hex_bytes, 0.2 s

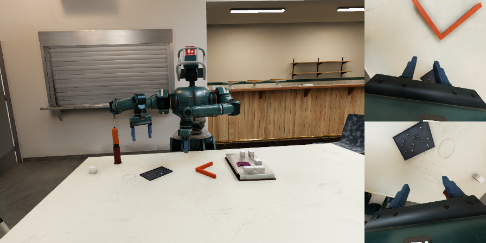R -233 285 1135, 0 100 0, -83 0 -56, 84. L 13 358 1116, 0 100 1, -21 1 -98, 42. Base. Camera 467, -1 18 98, 100 4 0

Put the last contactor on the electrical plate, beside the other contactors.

8008008008008008003CD6A281480E7FD8088349E9800800800
